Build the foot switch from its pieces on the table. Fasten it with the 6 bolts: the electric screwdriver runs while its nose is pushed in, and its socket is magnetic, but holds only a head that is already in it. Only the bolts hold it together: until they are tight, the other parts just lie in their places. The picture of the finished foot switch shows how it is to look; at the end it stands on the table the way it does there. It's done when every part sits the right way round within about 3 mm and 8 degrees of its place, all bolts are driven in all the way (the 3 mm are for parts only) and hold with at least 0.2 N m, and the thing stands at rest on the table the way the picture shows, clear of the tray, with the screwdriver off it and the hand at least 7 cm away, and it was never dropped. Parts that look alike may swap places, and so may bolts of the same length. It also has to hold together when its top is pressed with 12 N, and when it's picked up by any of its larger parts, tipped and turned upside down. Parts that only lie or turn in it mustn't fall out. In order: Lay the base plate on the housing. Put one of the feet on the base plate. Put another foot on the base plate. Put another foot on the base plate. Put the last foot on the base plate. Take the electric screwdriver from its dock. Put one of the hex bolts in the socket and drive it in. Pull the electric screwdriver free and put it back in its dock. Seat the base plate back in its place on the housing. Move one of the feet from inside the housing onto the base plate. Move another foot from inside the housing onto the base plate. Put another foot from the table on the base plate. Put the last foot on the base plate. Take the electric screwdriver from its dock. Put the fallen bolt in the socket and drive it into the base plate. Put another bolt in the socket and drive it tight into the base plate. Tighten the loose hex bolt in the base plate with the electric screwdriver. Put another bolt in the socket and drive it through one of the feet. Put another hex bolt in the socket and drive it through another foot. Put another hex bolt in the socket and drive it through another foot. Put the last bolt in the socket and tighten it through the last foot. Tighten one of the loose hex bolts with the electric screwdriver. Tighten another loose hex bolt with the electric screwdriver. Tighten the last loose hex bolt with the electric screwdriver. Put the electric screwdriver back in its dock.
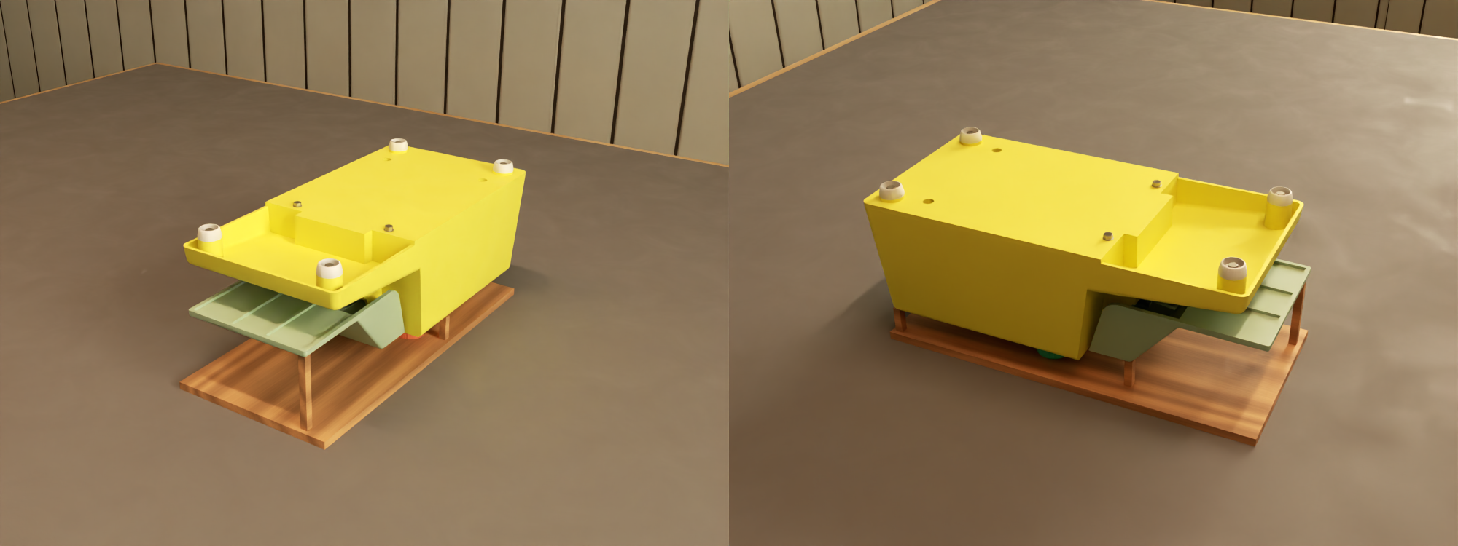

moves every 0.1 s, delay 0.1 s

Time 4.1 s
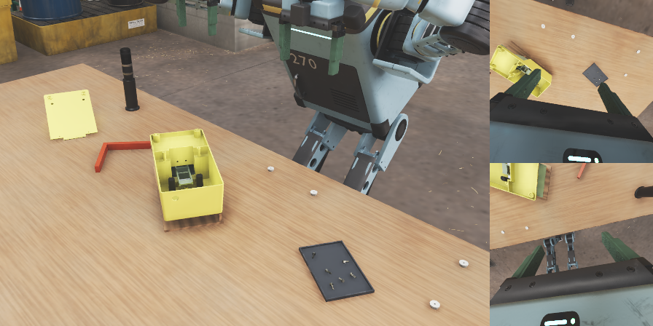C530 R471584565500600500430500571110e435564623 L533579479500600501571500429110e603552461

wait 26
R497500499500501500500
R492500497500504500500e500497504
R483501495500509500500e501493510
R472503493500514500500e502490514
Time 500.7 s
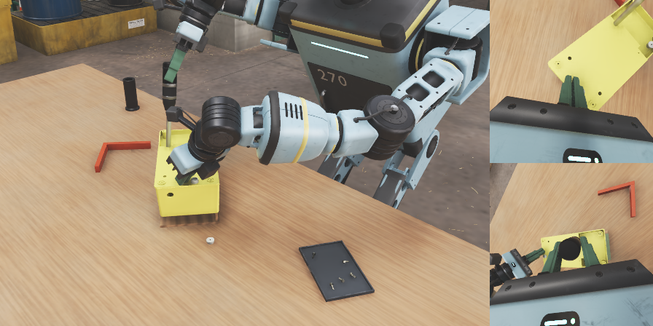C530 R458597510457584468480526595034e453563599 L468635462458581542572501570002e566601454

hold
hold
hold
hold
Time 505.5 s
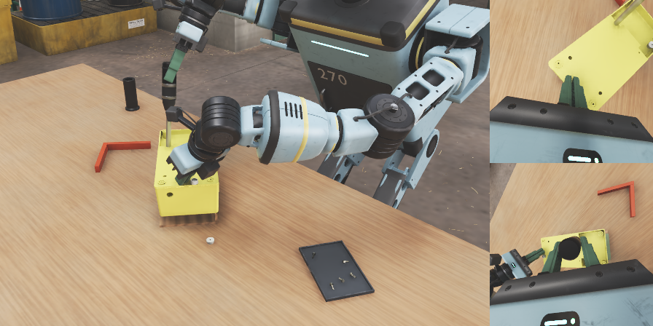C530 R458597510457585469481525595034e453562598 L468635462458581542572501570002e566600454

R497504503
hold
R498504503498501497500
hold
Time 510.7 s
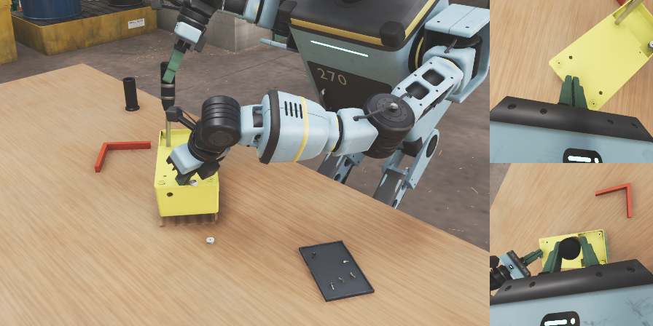C530 R457597509458586472482522596033e454561596 L468635462459581541571501570002e566600454

hold
hold
hold
hold
hold
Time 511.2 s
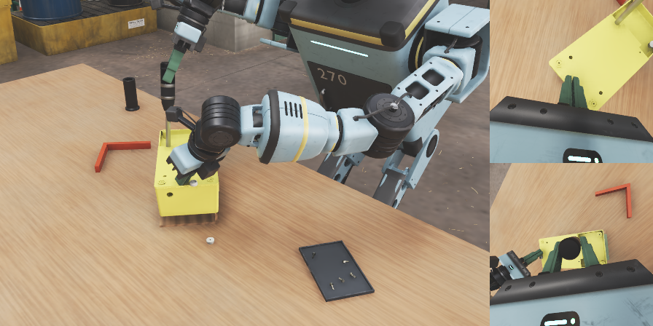C530 R457597509457586473482521596033e454561596 L468635462459581541571501570002e566600454

hold
hold
hold
hold
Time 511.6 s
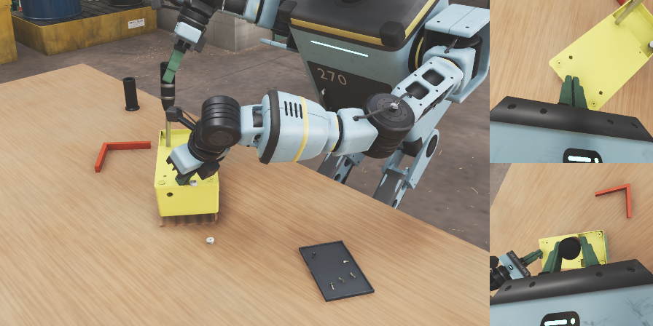C530 R457597509457586473482521596033e454561595 L468635462459581541572501570002e566600454

hold
hold
hold
hold
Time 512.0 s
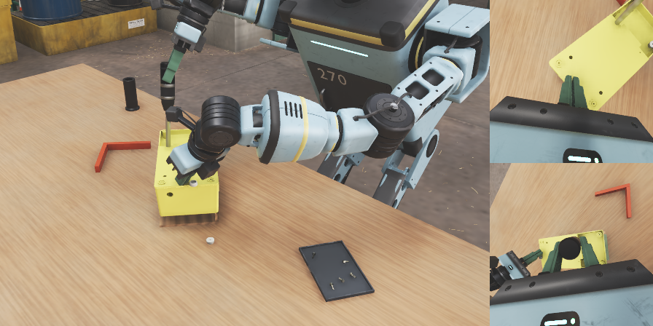C530 R457597509457586473482521596033e454561595 L468635462459581541571501570002e566600454

hold
hold
hold
hold
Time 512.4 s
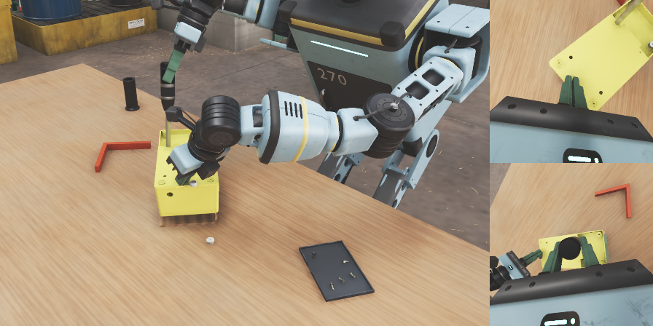C530 R457597509457586473482521596033e454561595 L468635462459581541571501570002e566600454

hold
hold
hold
hold
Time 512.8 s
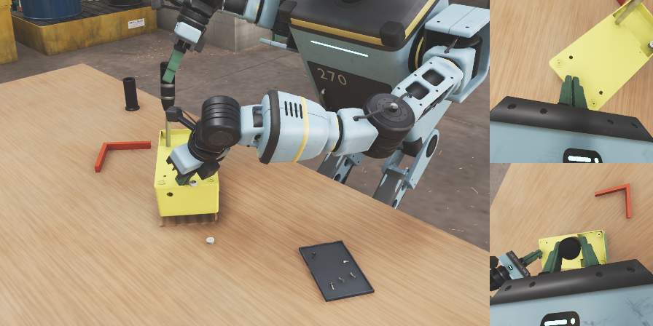C530 R457597509457586473482521596033e454561595 L468635462459581541571501570002e566600454

R500502499
hold
hold
hold
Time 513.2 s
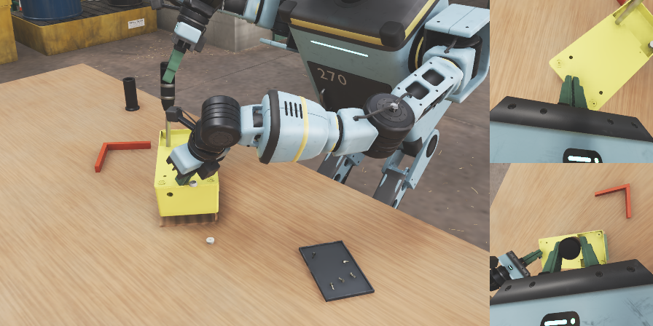C530 R457597509457586473482521596033e454561595 L468635462459581541571501570002e566600454

R499502498497500497500
hold
R500502497497499497500
R500502497497499497500
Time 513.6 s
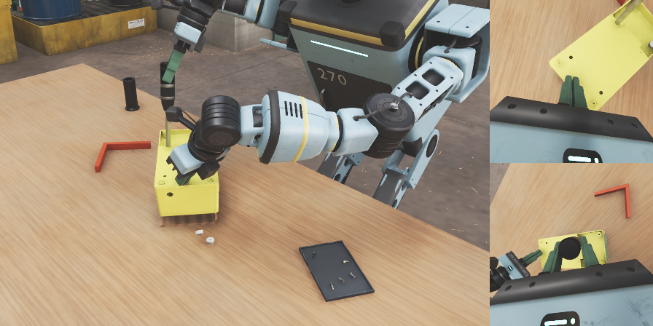C530 R457597509457586474482520596033e454561595 L468635462458581541571501570002e566600454

hold
hold
hold
hold
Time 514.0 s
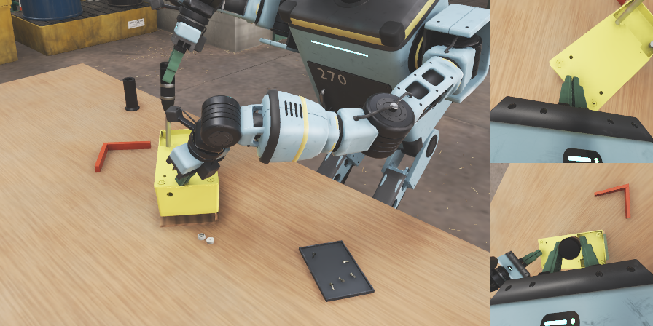C530 R457597509457587474482520596033e454561594 L468635462458581541571501570002e566600454

hold
hold
hold
hold
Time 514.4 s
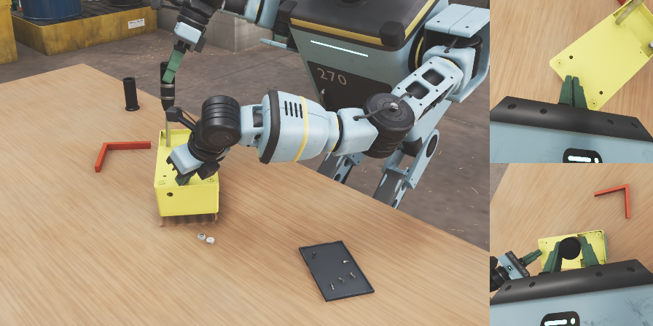C530 R457597509457587474482520596033e454561594 L468635462458581541571501570002e566600454

hold
hold
hold
hold
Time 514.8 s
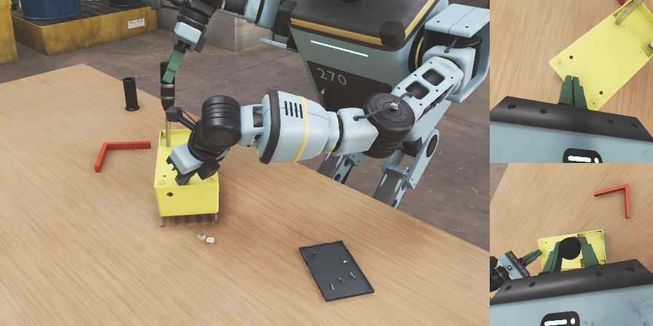C530 R457597509457587474482520596033e454561594 L468635462458581541571501570002e566600454

hold
hold
hold
hold
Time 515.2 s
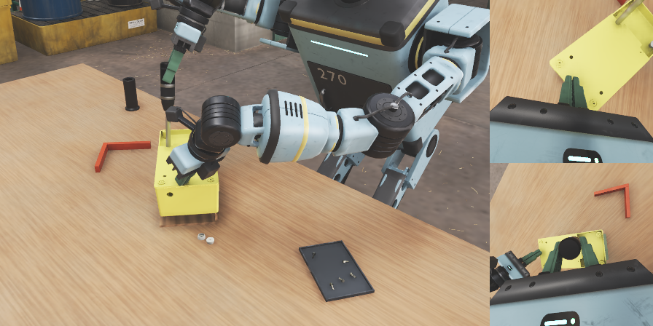C530 R457597509457587474482519596033e454561594 L468635462458581541571501570002e566600454

hold
hold
hold
hold
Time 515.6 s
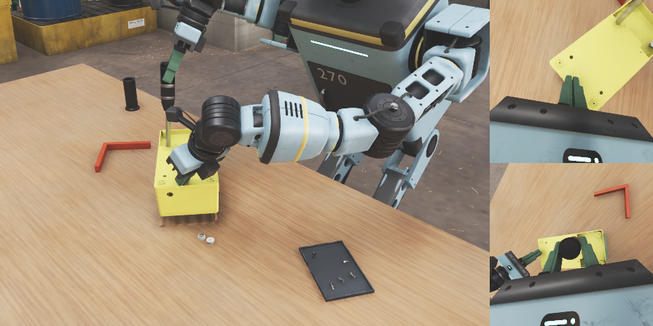C530 R457597509457587474482519596033e454561594 L468635462458581541571501570002e566600454

hold
R499502497
hold
hold
hold
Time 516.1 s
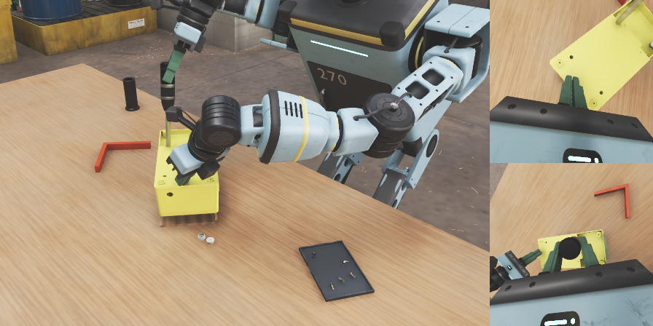C530 R457597509458587475482519596033e454561594 L468635462458581541571501570002e566600454

hold
hold
hold
hold
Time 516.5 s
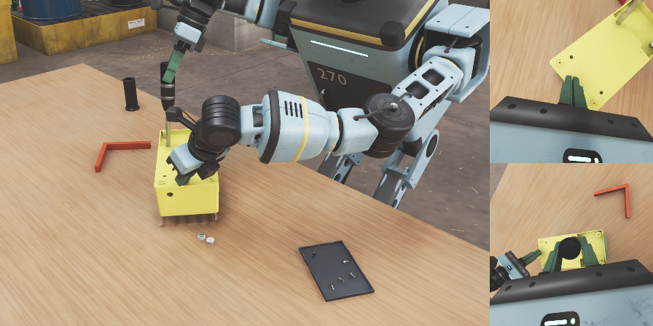C530 R457597509457587475482519596033e454561594 L468635462458581541571502570002e566600454

hold
hold
hold
hold
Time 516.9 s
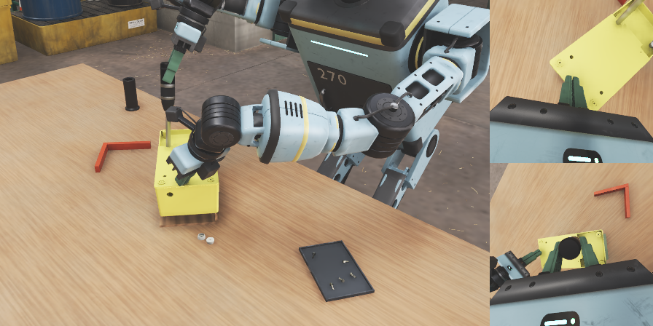C530 R457597509457587475482519596033e454561594 L468635462458581541571502570001e566600454

hold
hold
hold
hold
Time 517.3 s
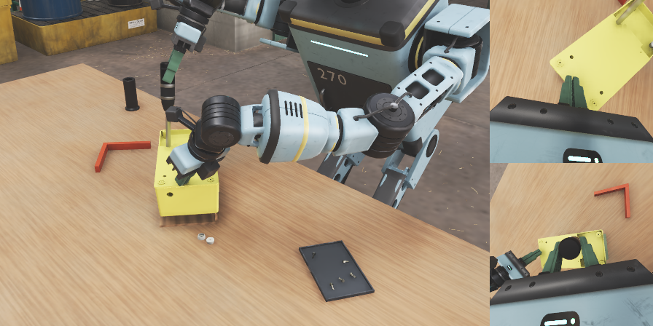C530 R457597509458587475482519596033e454561594 L468635462458581540571502570001e566600454

hold
R499502497497500497500
hold
R499502497
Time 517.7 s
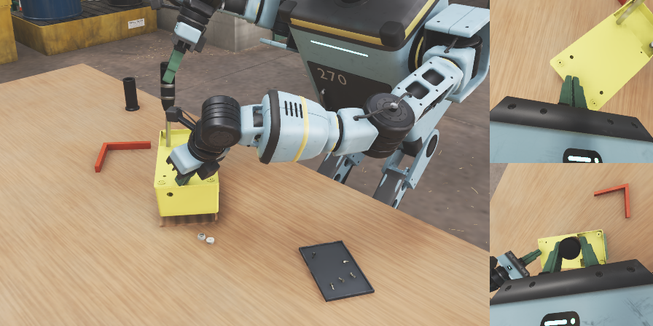C530 R457597509457587475482519597033e454561594 L468635462458581540571502570001e566600454

hold
hold
hold
hold
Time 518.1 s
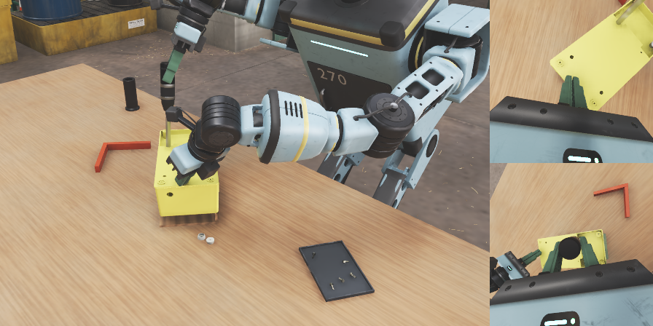C530 R457597509458587475483519597033e454561594 L468635462458581540571502570001e566600454

hold
hold
hold
hold
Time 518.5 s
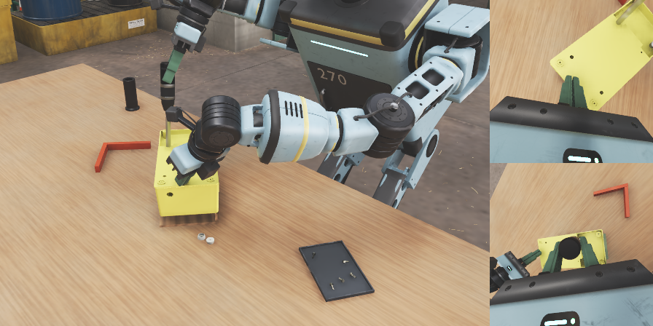C530 R457597509458587475482519597033e454561594 L468635462458581540571502570002e566600454

hold
hold
hold
hold
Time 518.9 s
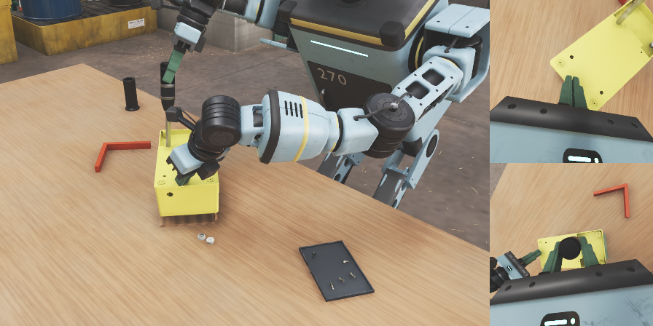C530 R457597509457587475483519597033e454561593 L468635462458581540571502570002e566600454

hold
hold
R499501497496499498500
hold
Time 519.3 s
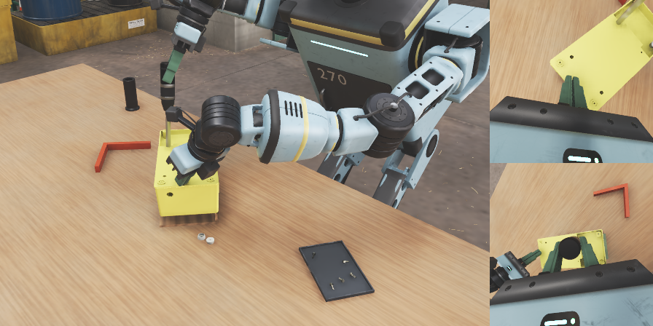C530 R457597509457587475482519597033e454561593 L468635462458581540571502570002e566600454

hold
hold
hold
hold
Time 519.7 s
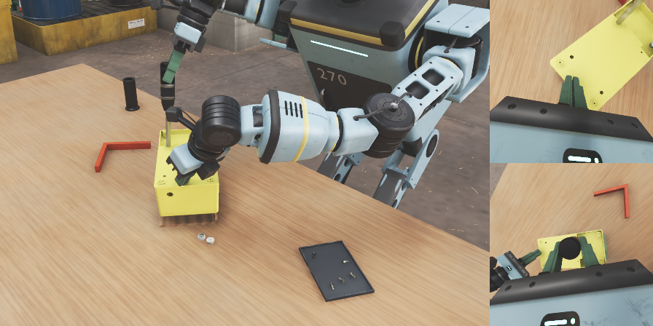C530 R457597509457587475482519597033e454561594 L468635462458581540571502570002e566600454

hold
hold
hold
hold
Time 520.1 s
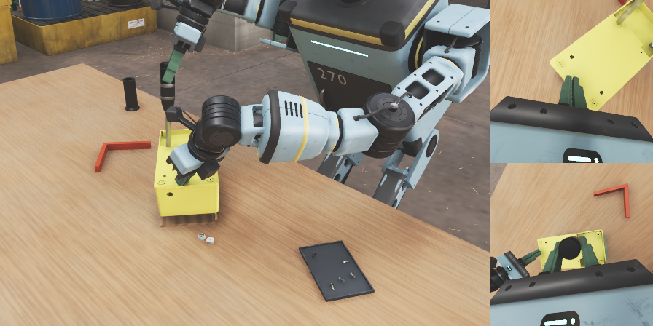C530 R457597509458587475482519597033e454561594 L468635462458581540571502570002e566600454

hold
hold
hold
hold
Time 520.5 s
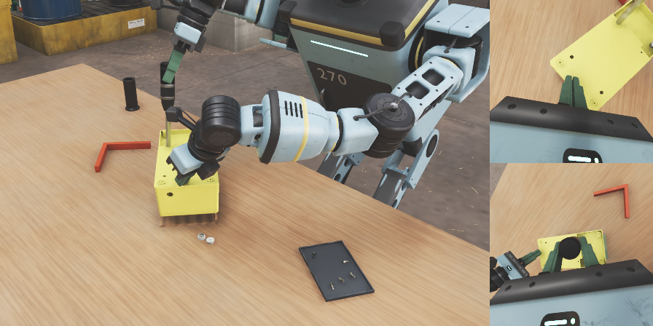C530 R457597509457587475482519597033e454561594 L468635462458581540571502570002e566600454

hold
hold
hold
hold
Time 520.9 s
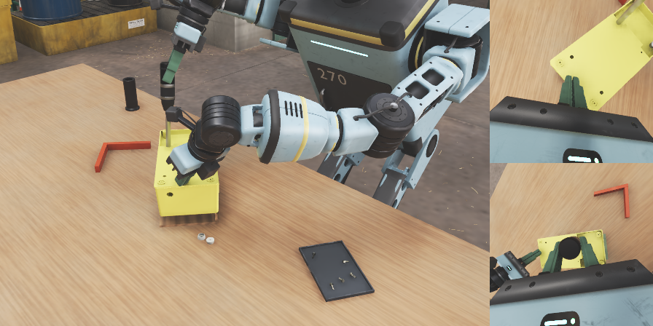C530 R457597509457587475482519597033e454561594 L468635462458581540571502570002e566600454

hold
hold
hold
hold
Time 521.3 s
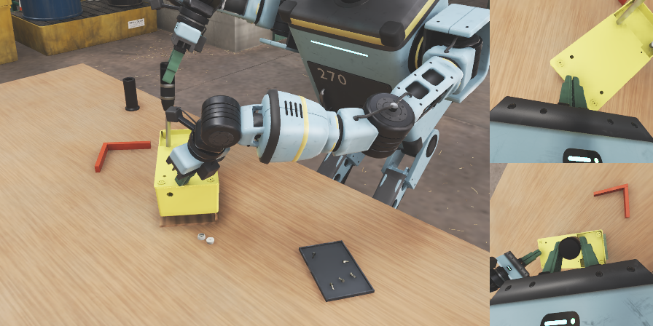C530 R457597509457587475482519597033e454561594 L468635461458581540571502570002e566600454

hold
hold
hold
R499501497
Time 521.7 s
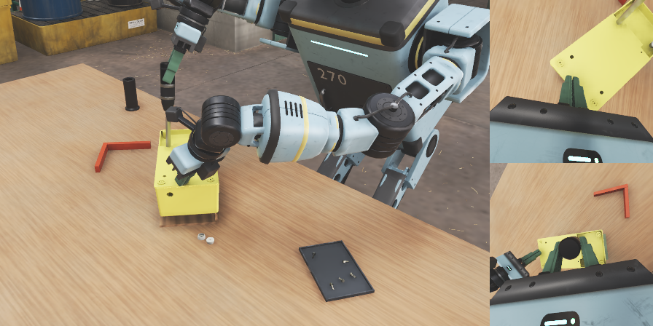C530 R457597509457587475482519597033e454561593 L468635461458581540571502570002e566600454

hold
hold
hold
hold
R499501497
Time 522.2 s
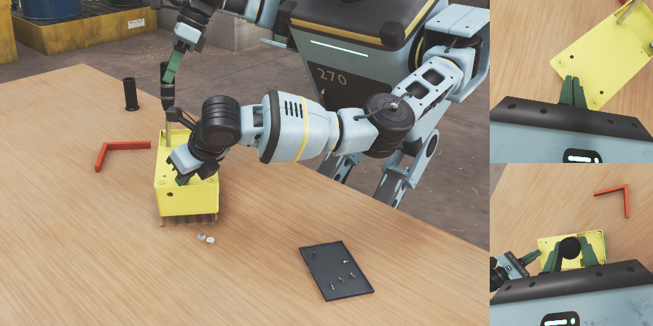C530 R457597509457587475482519597033e454561593 L468635461458581540571502570002e566600454

hold
hold
hold
hold
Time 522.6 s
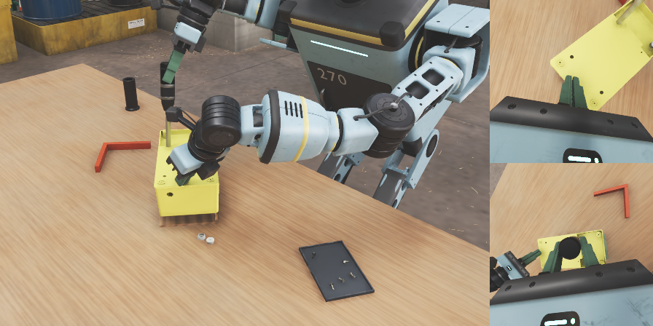C530 R457597509457587475482519597033e454561593 L468635461458581540571502570002e566600454

hold
hold
hold
hold
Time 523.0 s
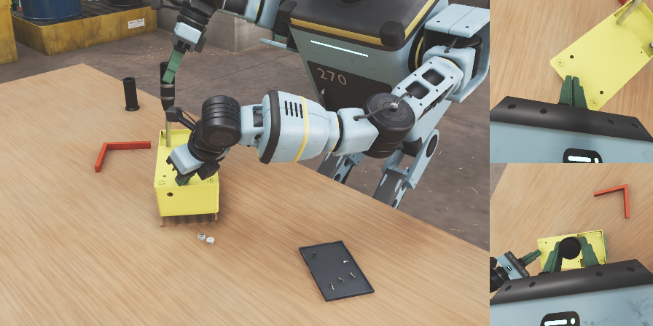C530 R457597508457587475482518597033e454561593 L468635461458581540571502570002e566600454

hold
hold
hold
hold
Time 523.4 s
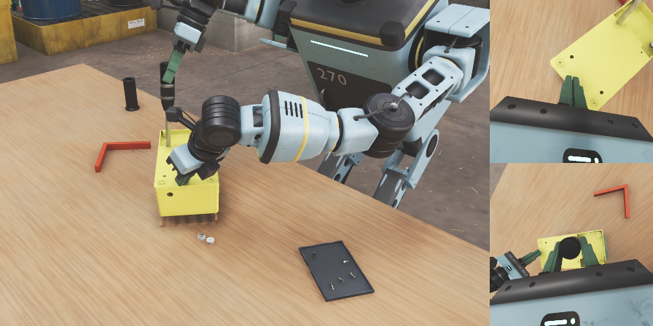C530 R457597509457587475482519597033e454561593 L468635461458581540571502570002e566600454

hold
hold
hold
hold
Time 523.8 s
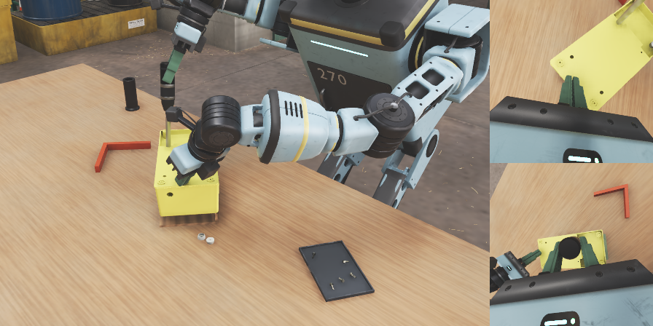C530 R457597509457587475482519597033e454561593 L468635461458581540571502570002e566600454

hold
hold
hold
hold
